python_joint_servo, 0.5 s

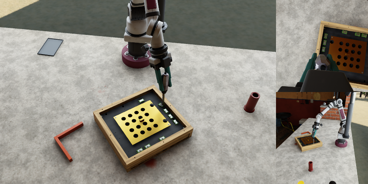R joints -20 13 121 9 34 -48, 360 168 176, 24 25 -94, 70 -71 -1, 29. Camera 1135 169 966, -67 -10 -73, -15 99 0
arm.servo_j([-0.345, 0.229, 2.105, 0.162, 0.590, -0.840])
arm.gripper.move(0.029)

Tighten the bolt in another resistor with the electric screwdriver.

arm.servo_j([-0.333, 0.202, 2.061, 0.112, 0.673, -0.842])
arm.gripper.move(0.000)
